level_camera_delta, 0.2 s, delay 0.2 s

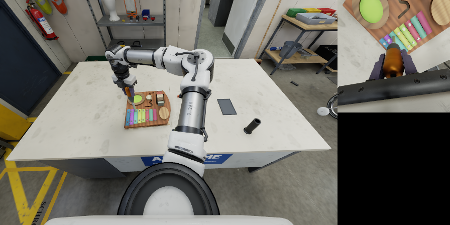R -221 488 515, 1 100 0, 94 -1 -34, 34. Base. Head 0 52. Camera 683, 0 79 62, 100 0 0

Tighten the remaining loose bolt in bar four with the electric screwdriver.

R526490502500500500466 B500500500 E500500
